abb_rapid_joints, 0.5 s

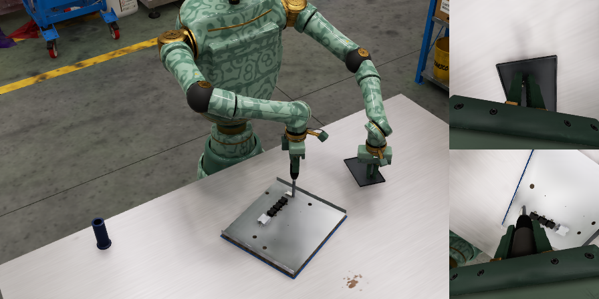R joints 99 16 -105 81 -112 89 -22, 522 -64 165, -1 1 -100, 86 -51 -1, 29. L joints 72 24 -86 54 -129 84 147, 582 229 15, 0 0 -100, -64 -77 0, 9. Torso joints 327. Base. Camera 1606 -897 1380, -68 36 -64, 51 86 -5
T_ROB_R: MoveAbsJ [98.5,16.3,-105.4,80.7,-112.4,89.3,-22.0], vmax, fine, tool0;
T_ROB_R: g_MoveTo 29.4;
T_ROB_L: MoveAbsJ [72.3,24.4,-86.2,53.6,-129.2,84.3,147.1], vmax, fine, tool0;
T_ROB_L: g_MoveTo 9.4;
Set_torso [327.1];
Set_base [0.0,0.0,0.0];

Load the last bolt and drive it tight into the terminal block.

T_ROB_R: MoveAbsJ [98.3,16.3,-105.5,80.6,-112.5,89.0,-21.9], vmax, fine, tool0;
T_ROB_R: g_MoveTo 0.3;
T_ROB_L: MoveAbsJ [72.3,24.3,-86.2,53.3,-129.2,84.3,146.9], vmax, fine, tool0;
T_ROB_L: g_MoveTo 1.5;
Set_base [0.0,0.1,0.0];
